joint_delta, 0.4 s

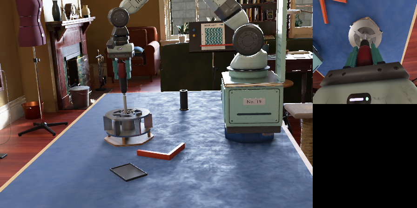R joints 7 33 21 100 -15 50 111, 485 44 266, 0 -1 -100, 100 0 0, 36. Camera 162 1527 528, 13 -96 -25, -99 -12 -5

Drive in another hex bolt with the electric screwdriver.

R501504499503500492499464
